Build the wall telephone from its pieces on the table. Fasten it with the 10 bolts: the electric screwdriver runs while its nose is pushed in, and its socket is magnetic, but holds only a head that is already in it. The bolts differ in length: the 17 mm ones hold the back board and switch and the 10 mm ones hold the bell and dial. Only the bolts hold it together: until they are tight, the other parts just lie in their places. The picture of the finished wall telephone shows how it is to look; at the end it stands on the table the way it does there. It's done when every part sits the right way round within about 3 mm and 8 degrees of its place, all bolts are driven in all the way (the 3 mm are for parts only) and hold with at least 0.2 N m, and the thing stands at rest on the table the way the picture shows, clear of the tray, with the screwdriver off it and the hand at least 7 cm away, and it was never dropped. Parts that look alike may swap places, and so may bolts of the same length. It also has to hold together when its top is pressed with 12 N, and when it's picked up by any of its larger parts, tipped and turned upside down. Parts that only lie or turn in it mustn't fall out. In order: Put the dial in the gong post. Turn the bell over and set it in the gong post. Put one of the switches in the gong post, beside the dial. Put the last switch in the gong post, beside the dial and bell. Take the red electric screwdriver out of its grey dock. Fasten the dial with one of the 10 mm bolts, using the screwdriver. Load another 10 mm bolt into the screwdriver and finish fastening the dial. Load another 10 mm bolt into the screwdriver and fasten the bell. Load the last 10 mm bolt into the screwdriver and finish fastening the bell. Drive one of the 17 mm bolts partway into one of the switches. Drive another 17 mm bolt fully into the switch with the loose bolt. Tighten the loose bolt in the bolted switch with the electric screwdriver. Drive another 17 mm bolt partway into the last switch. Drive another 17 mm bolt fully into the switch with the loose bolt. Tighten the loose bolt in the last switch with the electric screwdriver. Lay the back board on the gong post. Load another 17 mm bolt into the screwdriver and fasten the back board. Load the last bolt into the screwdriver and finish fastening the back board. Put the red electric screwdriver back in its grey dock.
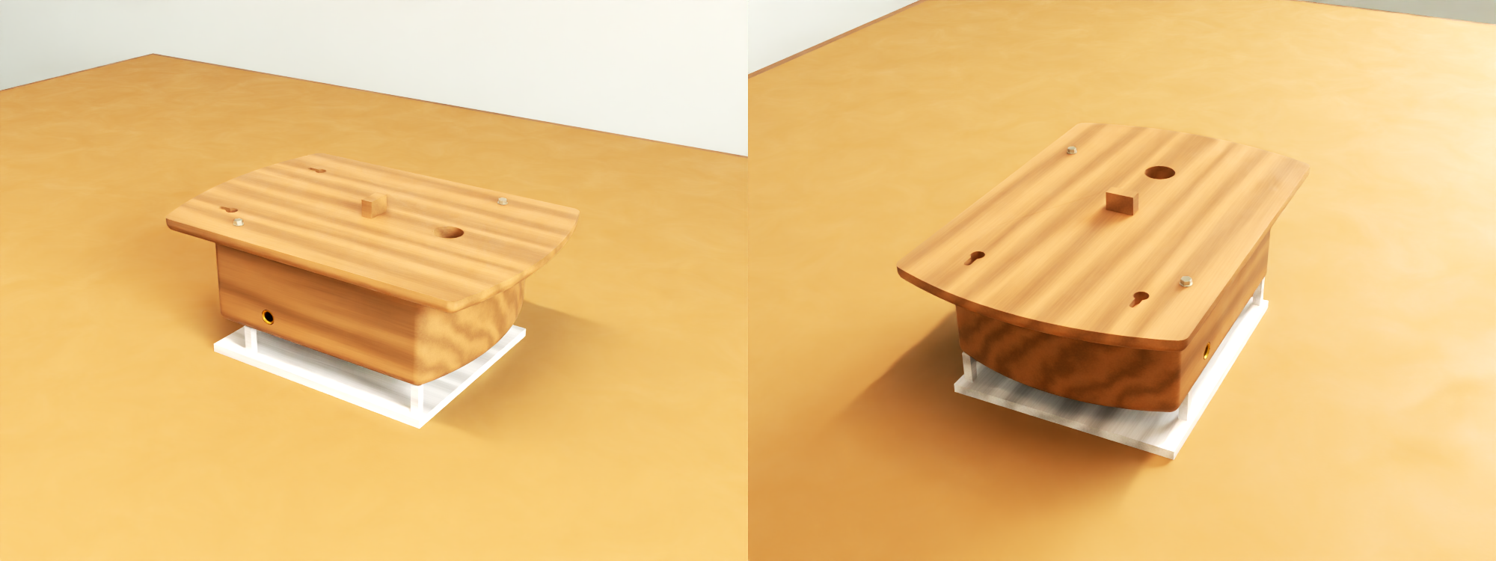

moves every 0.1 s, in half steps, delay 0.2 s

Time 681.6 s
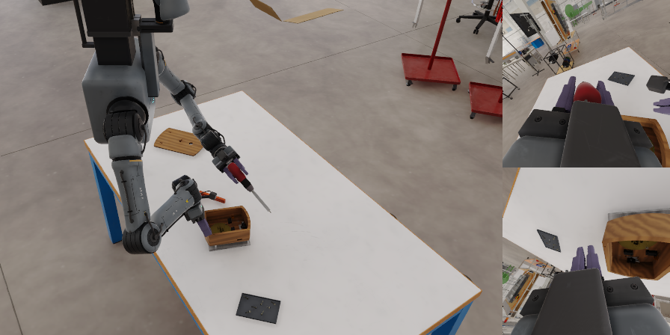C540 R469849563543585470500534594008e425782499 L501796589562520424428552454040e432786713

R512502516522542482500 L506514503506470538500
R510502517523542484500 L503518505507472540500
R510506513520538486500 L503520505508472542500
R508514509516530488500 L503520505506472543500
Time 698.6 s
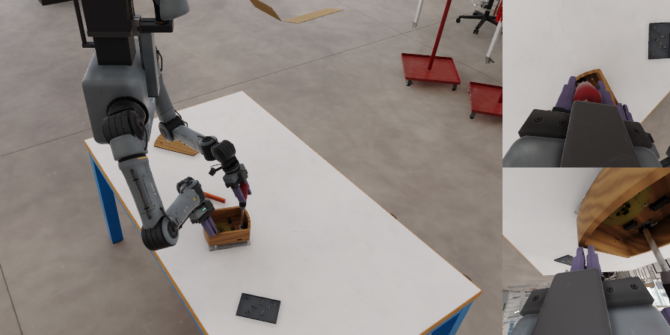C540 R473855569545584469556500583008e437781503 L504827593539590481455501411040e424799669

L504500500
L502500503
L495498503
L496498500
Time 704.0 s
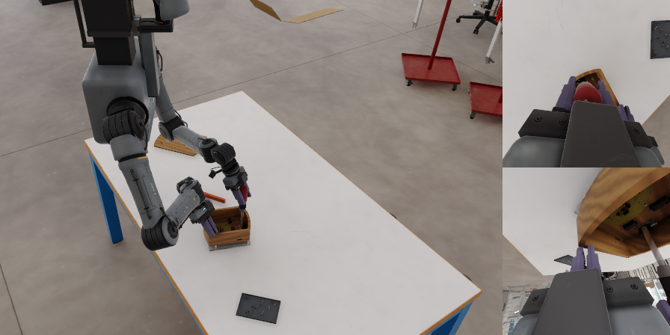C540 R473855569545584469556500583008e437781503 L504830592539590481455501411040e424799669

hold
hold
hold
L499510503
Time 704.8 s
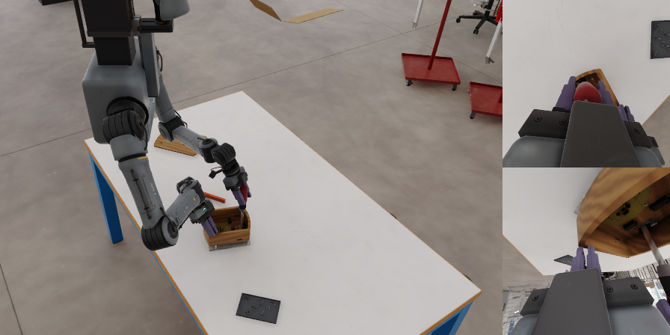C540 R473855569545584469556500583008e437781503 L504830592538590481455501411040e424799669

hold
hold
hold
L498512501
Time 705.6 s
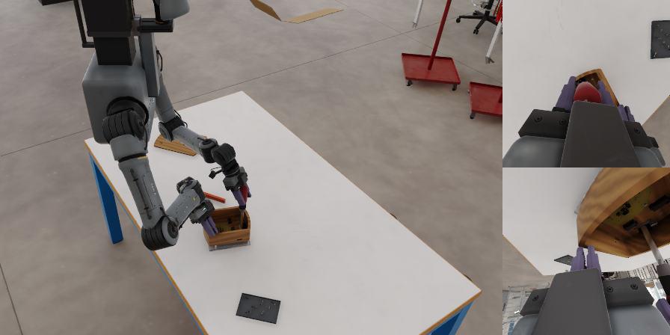C540 R473855569545584469556500583008e437781503 L504830592539590481455501411040e424799669

hold
hold
hold
hold
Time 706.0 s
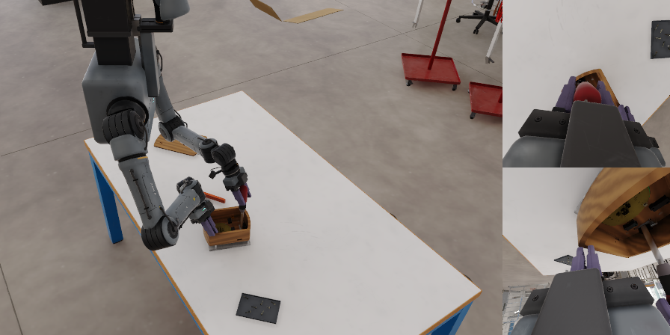C540 R473855569545584469556500583008e437781503 L504830592539590481455501411040e424799669

hold
hold
hold
hold
hold
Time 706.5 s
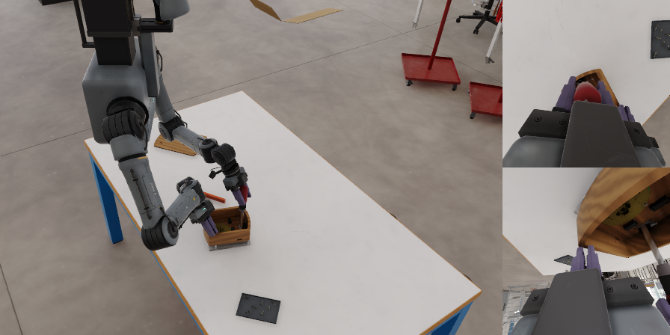C540 R473855569545584469556500583008e437781503 L504830592539590481455501411040e424799669

hold
hold
hold
hold
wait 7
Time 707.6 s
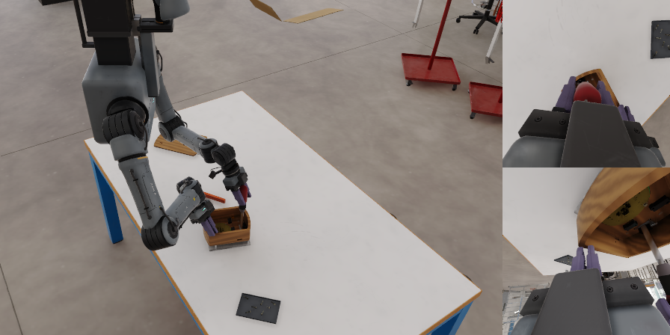C540 R473855569545584469556500583008e437781503 L504830592539590481455501411040e424799669

hold
hold
hold
hold
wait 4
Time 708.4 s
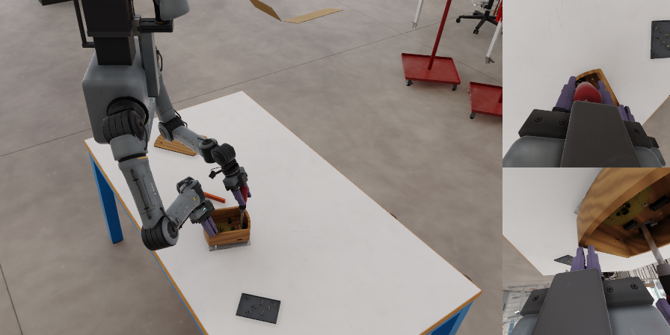C540 R473855569545584469556500583008e437781503 L504830592539590481455501411040e424799669

hold
hold
hold
hold
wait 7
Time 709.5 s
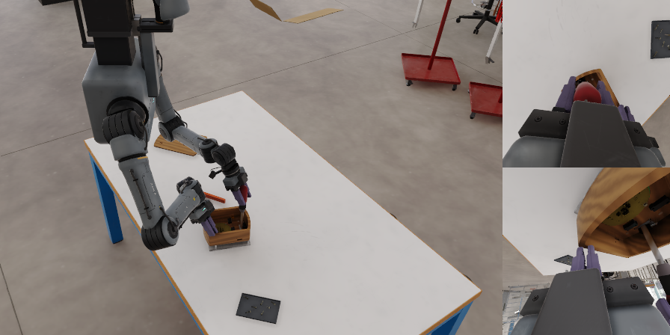C540 R473855569545584469556500583008e437781503 L504830592539590481455501411040e424799669

hold
hold
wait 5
L498504501
L499498503500498500500
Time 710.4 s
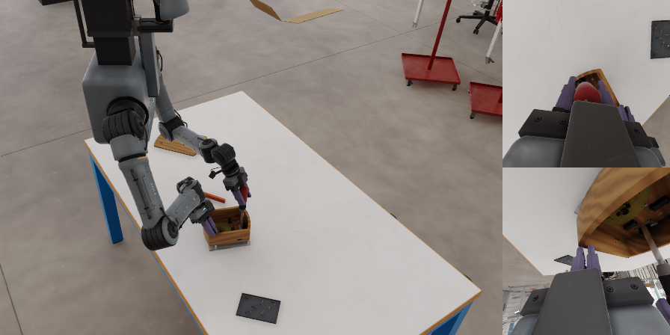C540 R473855569545584469556500583008e437781503 L504830592539590481455501411040e424799669

L499500503500490500500
L499502503502484499500
L499498503502488499500
L499490503
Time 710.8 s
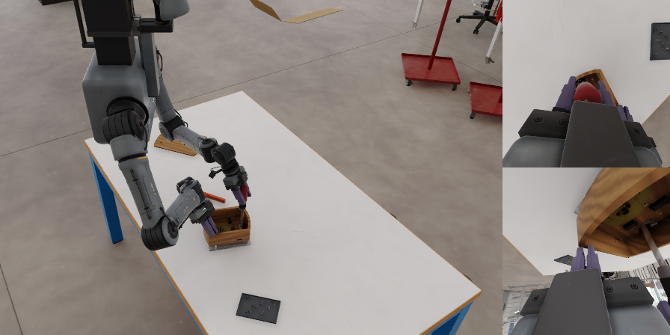C540 R473855569545584469556500583008e437781503 L504829592540590483459501409040e427798670

L498476501
R500504500 L500458500500500500500
R500492500 L501442502
R500478500 L498430501
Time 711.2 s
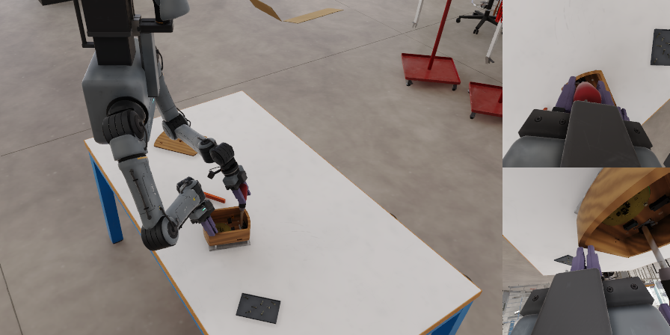C540 R473855569545584469556500583008e437781503 L504826593541590485463502407040e429797671

R502466499 L500434500
R502466496 L502448499
R499480498 L502470499
L500488500
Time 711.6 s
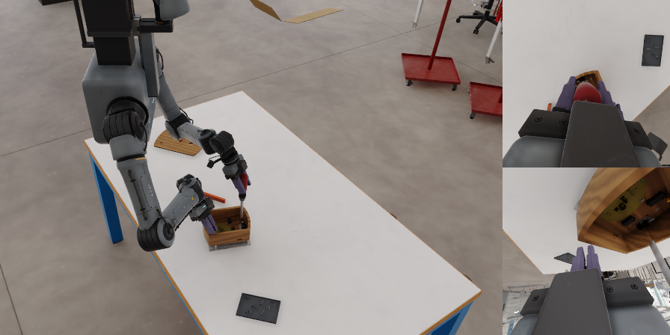C540 R473850569545584470555500583008e431782502 L503812593540590485463501407040e433796669

hold
hold
hold
hold
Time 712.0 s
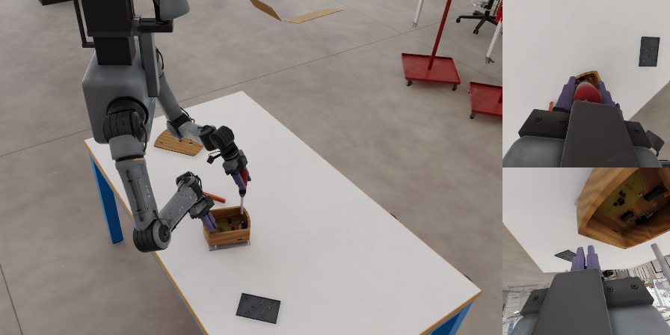C540 R473848569545584470555500583008e431782501 L503809593541590485463501407040e433796669

hold
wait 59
L501488497495500496500
L504472495485500490500
L504458495478500485500
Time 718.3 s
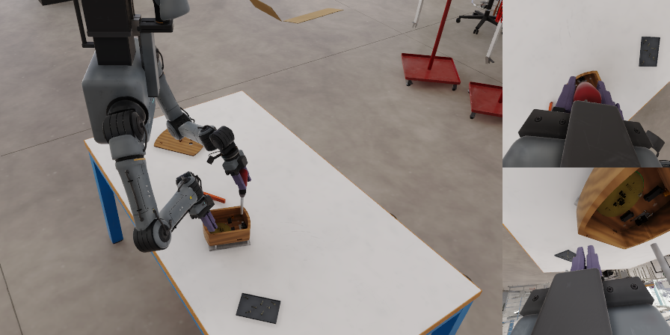C540 R473848569545584470555500583008e431782502 L504809593542589483463500407040e433796669

L503448494473500481500
L503456494476500484500
L503478498486500492500
L502492499
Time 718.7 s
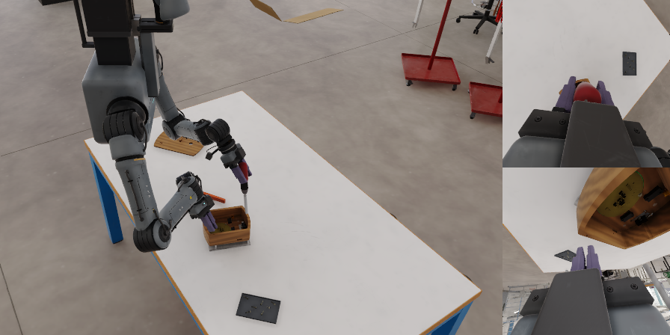C540 R473848569545584470555500583008e431782501 L504799591552579468462488408040e426798671

hold
L500498500
hold
hold
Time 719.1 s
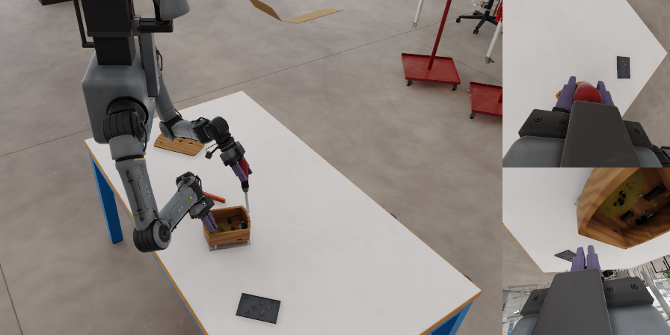C540 R473848569545584470555500583008e431782502 L504798591552578466462486409040e425799671

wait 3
B503502501
B512507503
R504498502 B524513506
B536520510
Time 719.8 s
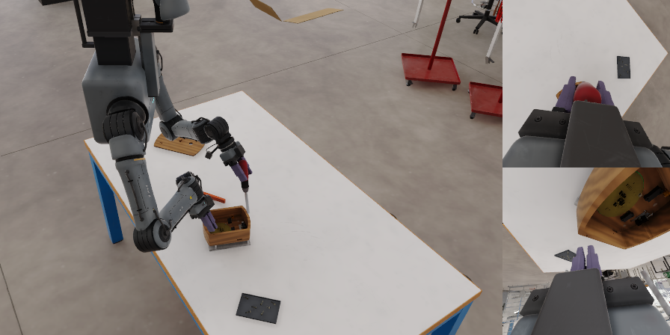C540 R473849569545584470555501583008e433782503 L505799592552578466462486409040e427799672

B545525512
B549527513
B550528513
B548527513
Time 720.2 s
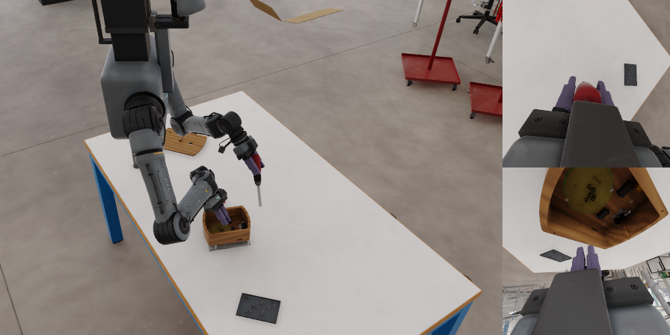C540 R491848582546584471552500585008e455782516 L522798606553578468465486407040e443799685

B542523511
B533518509
B521512506
B509505503
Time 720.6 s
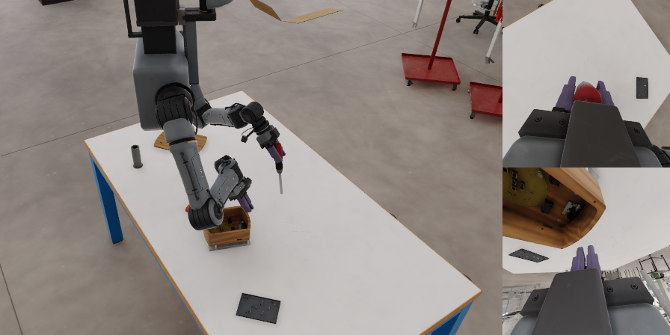C540 R513848599547584473549500587008e477782530 L543798624555578470468486406040e458799698

B507503502
B516507503
B529513506
B541519510
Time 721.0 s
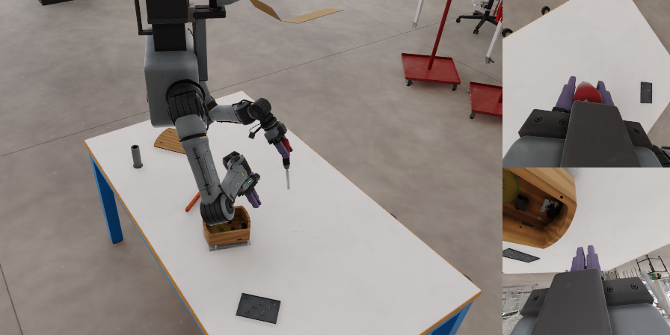C540 R516849602547584473548501588008e483782533 L546799627555578470469486406040e463799702

B550523512
B554525512
B553525512
B548522511
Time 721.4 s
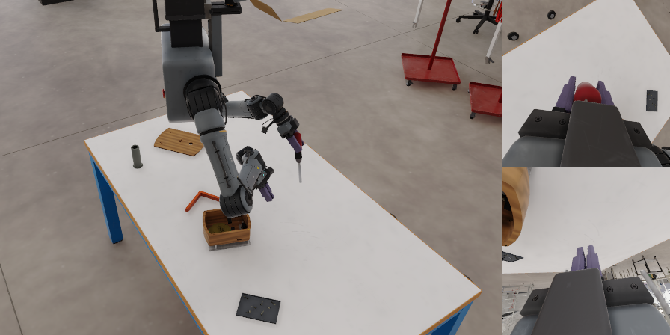C540 R536848617548584475546500589008e505782547 L565798642556578472472486405040e480799715

B541519509
B531514507
B518508504
hold
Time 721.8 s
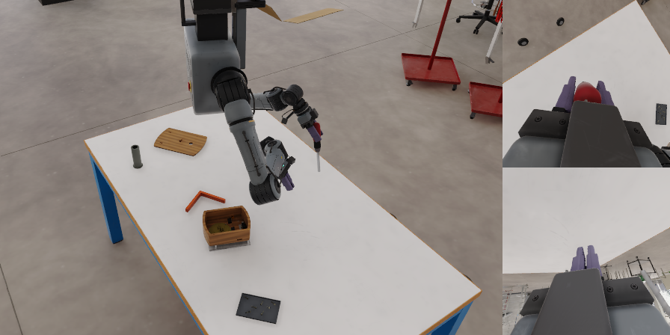C540 R556848632549584476543500590008e525782561 L584798659557578474475486404040e495799727

hold
hold
hold
hold
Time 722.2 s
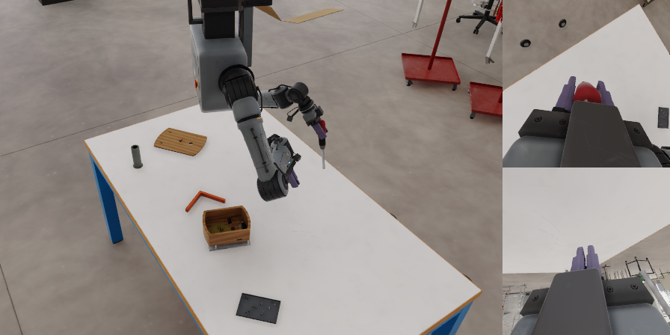C540 R558848634549584476542501591008e526782561 L586799661556578474476486404040e496799728

hold
hold
hold
hold
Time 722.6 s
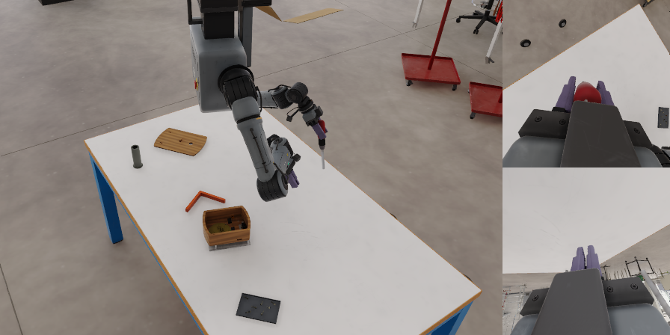C540 R558848634549584477542500591008e527782561 L586798661557578474476486404040e496799728

hold
hold
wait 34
R500502494501500502500
R495504483501500504500
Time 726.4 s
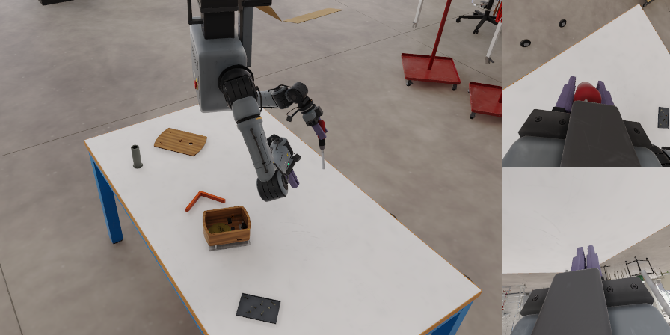C540 R558848634549584477542500591008e527782561 L586798661557578474476486404040e496799728

R490506465502500506500
R483508447506500509500
R478512429507502512500
R477514416509502516500
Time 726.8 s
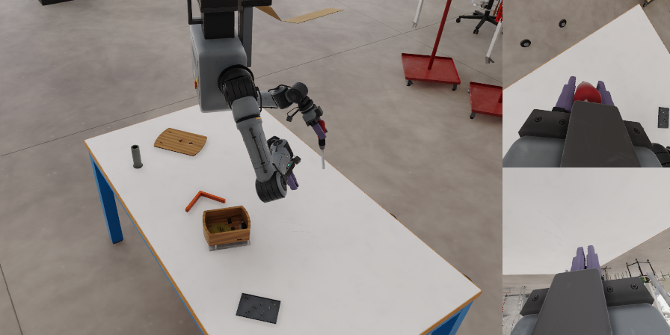C540 R557849629546586478542500591008e524778554 L586798661557578474476486404040e496799728

R475516411509502516500
R477518410509502516500
R480518409509500516500
R479520409509500518500
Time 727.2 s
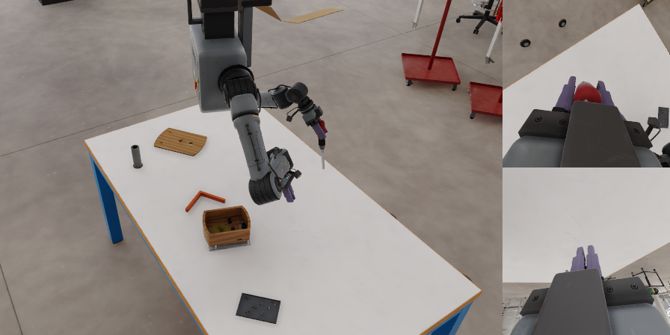C540 R551853610536592483544500590008e519763539 L586798661557578474476486404040e496799728

R476518408509502518500
R474516409509502516500
R474516409509502516500
R475516411509502518500
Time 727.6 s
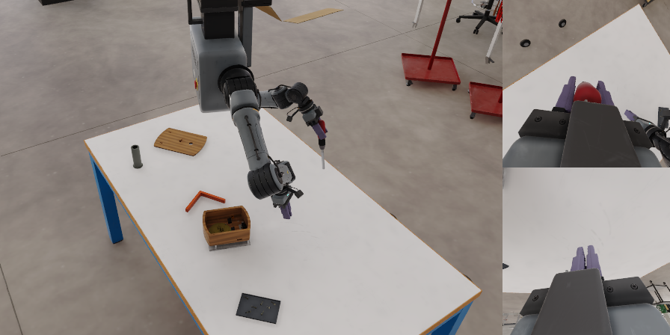C540 R546857590523597489545499589008e517744529 L586798661557578474476486404040e496799728

R475514411507500519500
R475514411509500516500
R476514413509502516500
R476514413509502516500
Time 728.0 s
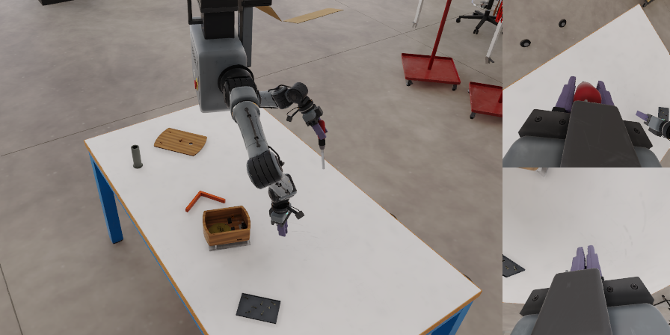C540 R540860570510599495545500589008e517730525 L586798661557578474476486404040e496799728

R478514414509502516500
R478514412509502518500
R476514413507500519500
R476516413507500517500
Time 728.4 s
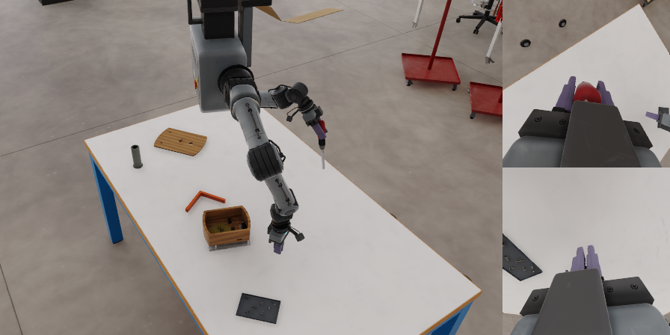C540 R535863550498600502547499588008e517724524 L586798661557578474476486404040e496799728

R474516414509502516500
R474514414509502516500
R479512409509502516500
R481512411509502516500
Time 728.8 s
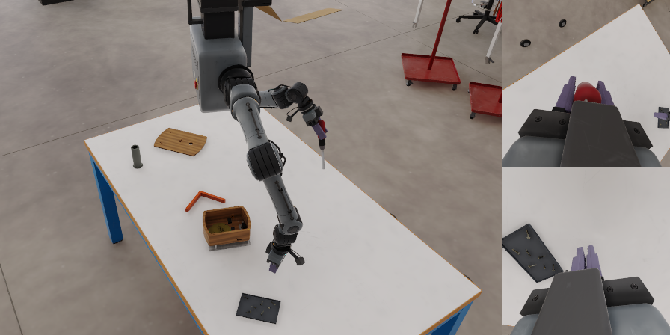C540 R529867531485598509548500588008e516727525 L586798661557578474476486404040e496799728

R482512417506500515500
R481512426506500515500
R483510442504502511500
R489508461503500507500
